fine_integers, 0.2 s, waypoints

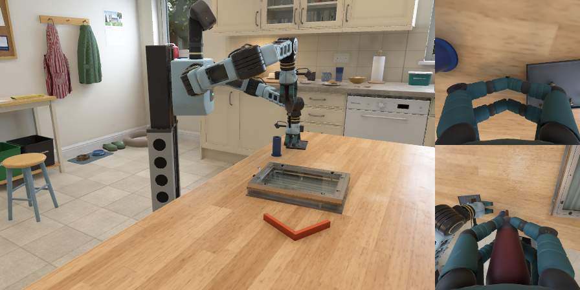R 446 -126 273, 12 21 -97, -36 -90 -24, 7, tips 19 -12 129, 19 12 129, -19 11 128, -19 -12 129. L 503 52 7, 0 0 -100, 40 92 0, 0, tips 19 5 108, 19 -5 108, -19 -5 108, -19 5 108. Base. Camera 198 -1501 485, -4 96 -28, 100 3 -1
44568,-12583,27288,-28591,5539,-1177,743,1896,-1184,12927,1857,1179,12877,-1857,1121,12849,-1857,-1164,12944,50321,5216,739,-6440,-30746,-19,0,1859,483,10830,1857,-489,10840,-1857,-516,10804,-1857,462,10808,0,0,0

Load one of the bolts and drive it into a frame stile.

44542,-12594,27392,-28605,5541,-1164,0,1706,-180,12525,2157,-803,11785,-1557,-679,11849,-1557,729,11947,50321,5211,777,641,-31393,-27,49,1860,-417,10024,1757,908,9638,-1857,838,9555,-1857,-897,9549,-1,3,-2
